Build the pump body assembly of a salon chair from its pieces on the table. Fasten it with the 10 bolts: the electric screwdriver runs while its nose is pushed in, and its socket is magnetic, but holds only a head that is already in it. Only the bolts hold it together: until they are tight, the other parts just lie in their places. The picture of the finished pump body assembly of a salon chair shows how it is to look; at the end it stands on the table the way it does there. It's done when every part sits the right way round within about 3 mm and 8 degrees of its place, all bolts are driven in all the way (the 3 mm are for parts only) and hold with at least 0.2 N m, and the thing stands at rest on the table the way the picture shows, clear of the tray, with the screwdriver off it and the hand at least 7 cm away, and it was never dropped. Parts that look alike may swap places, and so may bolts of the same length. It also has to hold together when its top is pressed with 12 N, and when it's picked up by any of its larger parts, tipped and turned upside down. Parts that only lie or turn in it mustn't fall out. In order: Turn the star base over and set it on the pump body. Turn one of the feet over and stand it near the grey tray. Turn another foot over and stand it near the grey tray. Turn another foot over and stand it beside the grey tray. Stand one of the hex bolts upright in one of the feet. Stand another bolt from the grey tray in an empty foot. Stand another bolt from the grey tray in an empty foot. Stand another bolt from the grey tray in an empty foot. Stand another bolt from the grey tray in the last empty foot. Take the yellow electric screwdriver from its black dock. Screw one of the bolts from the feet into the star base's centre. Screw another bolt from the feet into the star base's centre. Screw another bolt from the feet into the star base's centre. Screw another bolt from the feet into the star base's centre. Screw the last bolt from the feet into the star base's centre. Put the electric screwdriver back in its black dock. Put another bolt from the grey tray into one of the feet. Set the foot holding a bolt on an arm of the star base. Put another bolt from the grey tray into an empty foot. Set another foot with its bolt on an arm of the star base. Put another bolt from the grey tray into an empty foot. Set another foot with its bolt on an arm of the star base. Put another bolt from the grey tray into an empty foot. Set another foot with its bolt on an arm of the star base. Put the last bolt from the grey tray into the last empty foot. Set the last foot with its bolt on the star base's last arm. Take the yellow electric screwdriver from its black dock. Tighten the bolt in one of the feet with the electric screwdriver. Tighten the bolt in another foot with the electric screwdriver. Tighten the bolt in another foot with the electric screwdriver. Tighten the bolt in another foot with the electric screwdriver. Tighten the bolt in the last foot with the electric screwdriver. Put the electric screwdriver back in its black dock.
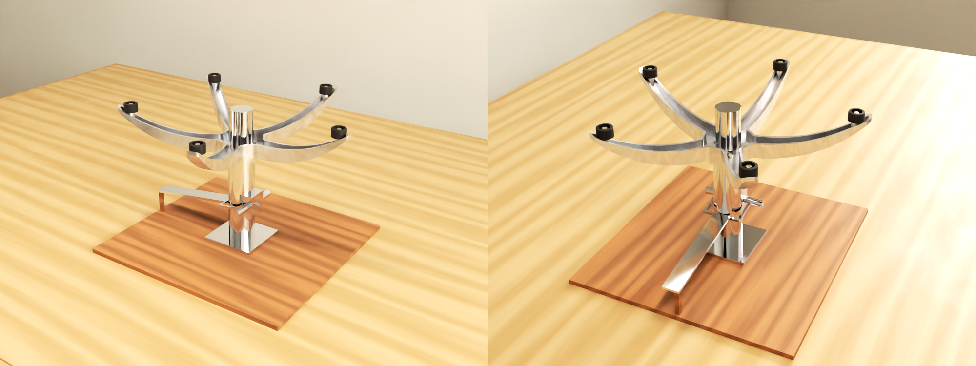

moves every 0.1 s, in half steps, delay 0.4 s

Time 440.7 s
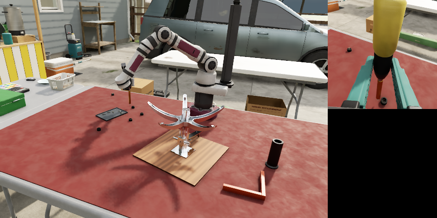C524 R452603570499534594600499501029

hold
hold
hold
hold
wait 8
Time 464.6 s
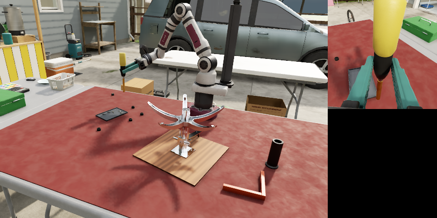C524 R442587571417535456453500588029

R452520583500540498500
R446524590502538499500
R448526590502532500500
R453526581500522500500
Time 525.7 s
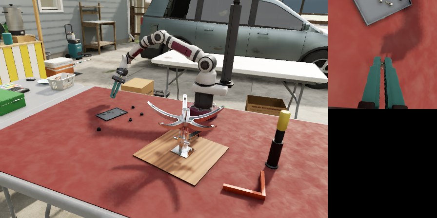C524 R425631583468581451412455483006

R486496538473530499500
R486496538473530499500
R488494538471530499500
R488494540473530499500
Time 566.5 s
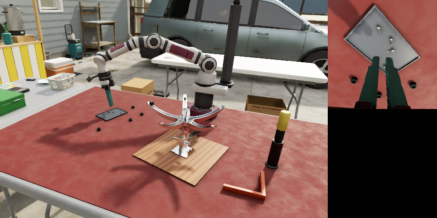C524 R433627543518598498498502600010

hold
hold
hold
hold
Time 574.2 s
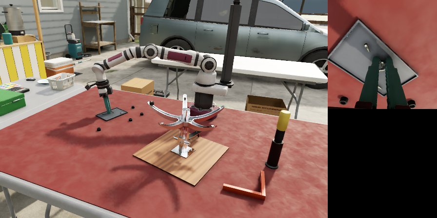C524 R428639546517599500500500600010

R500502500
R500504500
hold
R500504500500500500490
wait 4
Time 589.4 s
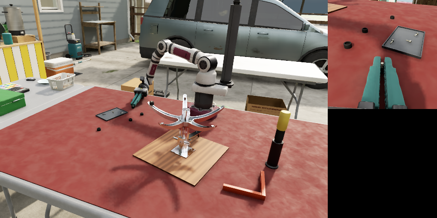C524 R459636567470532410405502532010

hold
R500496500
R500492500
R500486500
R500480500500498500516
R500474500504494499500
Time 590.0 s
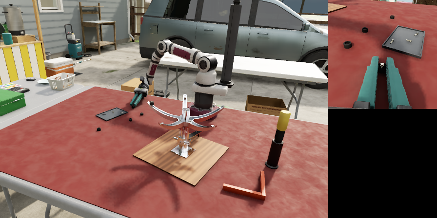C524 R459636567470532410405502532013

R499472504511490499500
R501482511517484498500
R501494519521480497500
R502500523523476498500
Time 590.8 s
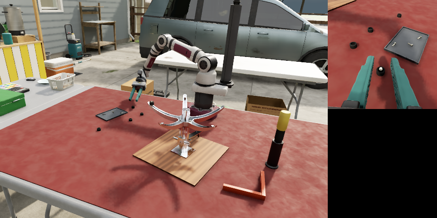C524 R459629570482544412402501520029

R501518504506496500500
R500514500
hold
hold
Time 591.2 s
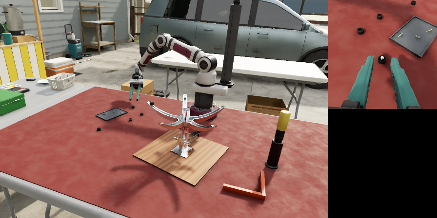C524 R459631575495557418400500506029

hold
hold
hold
hold
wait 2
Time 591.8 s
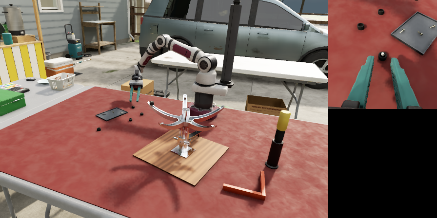C524 R460633575496559419400500505029

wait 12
R501500496
R500502485
R498504475
R496506466
R496510466
R499518479
R500522494
R500520500
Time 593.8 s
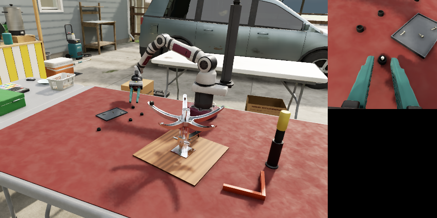C524 R459634572496559419400500505029

R500514500
hold
R500502500500500500480
hold
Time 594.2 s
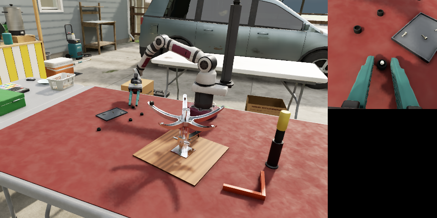C524 R459637568496558419400500505029

hold
hold
hold
hold
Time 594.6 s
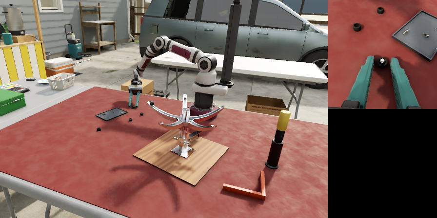C524 R459639568496558419400500505025

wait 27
R500492500
R500480498
R506468491
R518456480
R532448463498498500500
R547442446498494500500
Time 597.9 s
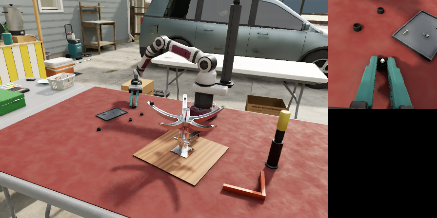C524 R459638568496558419400500505017

R558440432498492500500
R564440425499488498500
R567442422499486498500
R568444420498484500500
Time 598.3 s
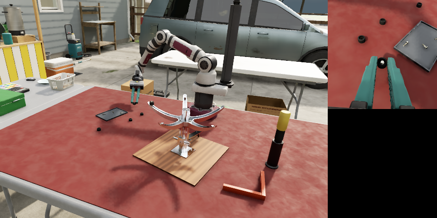C524 R462630564495559419400500505017

R566446418496484499500
R564448417497482497500
R564450417499482498500
R563450415498484500500
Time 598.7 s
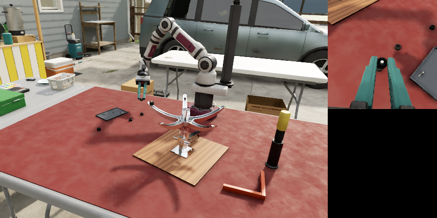C524 R475618549500559420400500499017

R561452412496484499500
R562452410496484499500
R560454410497484497500
R558456408498484500500
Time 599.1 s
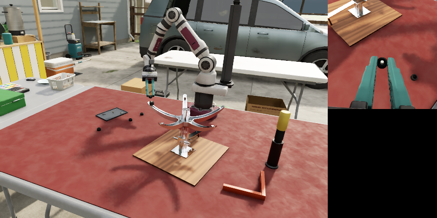C524 R488607533509559420401500489017

R557460407498484500500
R557462407496484499500
R555462405496484499500
R553464404496486499500
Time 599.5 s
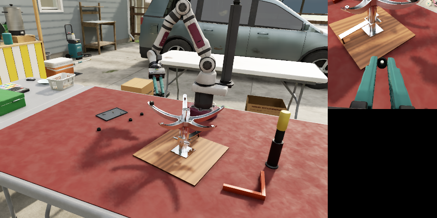C524 R500598514518559421402500478017

R552466402496486499500
R550470399496486499500
R549472397496486499500
R546474398496486499500
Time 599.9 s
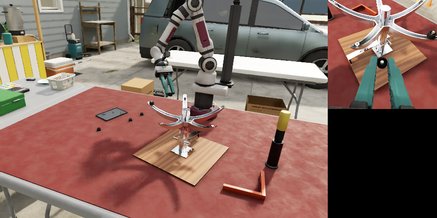C524 R510591498525559424405500468017

R546478398499486498500
R545482396499486498500
R543486395496488499500
R543488395496492499500
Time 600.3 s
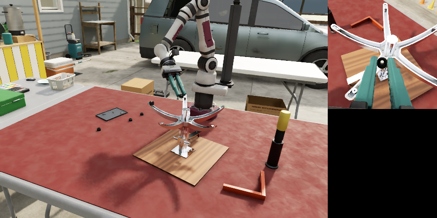C524 R522584475534559427409500458017

R539494405498494500500
R530498421
R521506441
R517514457
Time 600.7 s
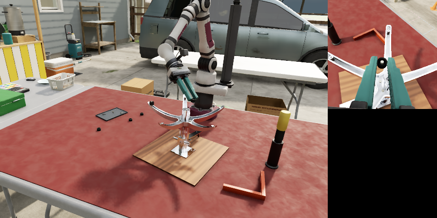C524 R531581454542559431414501449017

R509520473
R503522486
R501518496
hold
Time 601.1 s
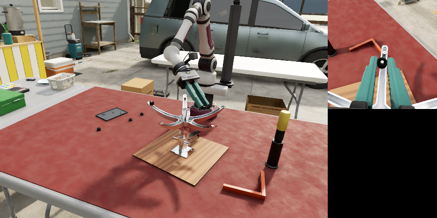C524 R538581438544559432416501446017

R500502500
hold
hold
hold
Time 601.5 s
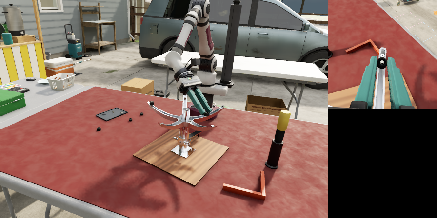C524 R539585434544558432416501446017

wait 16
R500500498
R504502493
R508502485
R514502479
R515504475
R517506473
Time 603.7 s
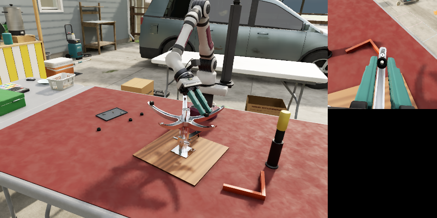C524 R540585434544559432416501446017

R515506475498500500500
R511510482
R504512491
R503510497
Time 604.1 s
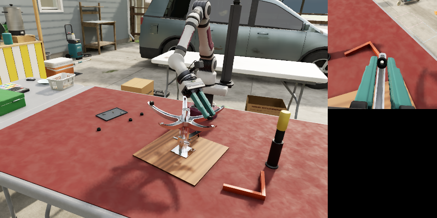C524 R542586430544559432416501446017

R500508500
R500508500
R500508500
R500506500
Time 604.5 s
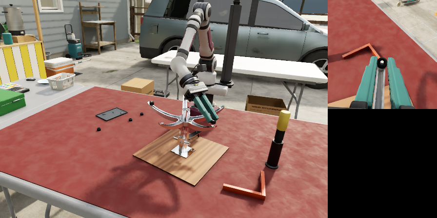C524 R544588426544558432416500446017

R500504502
R499502504
R497502503
hold
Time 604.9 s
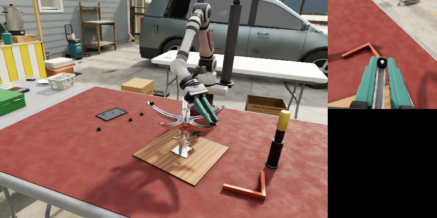C524 R544590426544558432416501446017

hold
hold
R503500497
hold
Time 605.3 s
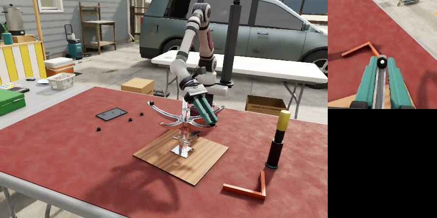C524 R544590426544558432416500446017

hold
hold
R500502500
hold
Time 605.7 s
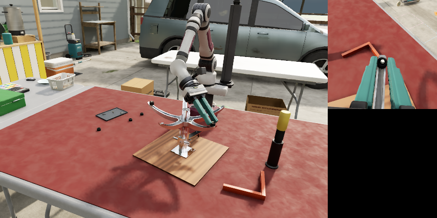C524 R544590426544558432416501446017

R500504500
hold
hold
hold
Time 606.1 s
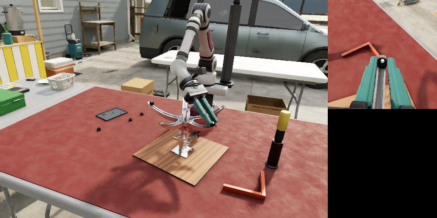C524 R544590426544558432416500446017

hold
hold
hold
hold
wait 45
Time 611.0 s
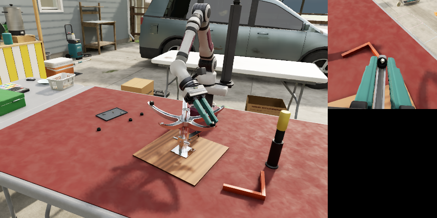C524 R544591426544558431416501446017

R500502500500500500515
R500502500500500500508
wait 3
R500498500
R500494500
R500486500
R500478502
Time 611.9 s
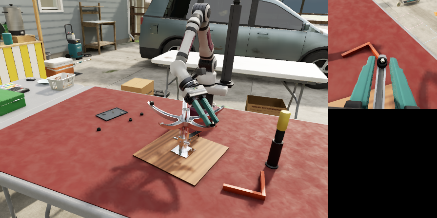C524 R544591426544558431416501446025

R497470505
R492468508
R481474520500498502500
R469486531499494504485
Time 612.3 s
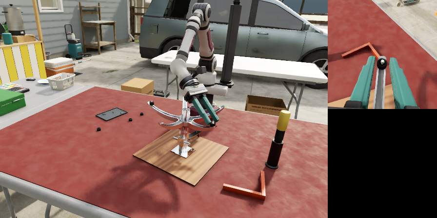C524 R544589426544558431416501446025

R455496548496488507500
R443502564496482509500
R437502569495476513500
R438502567494470517500
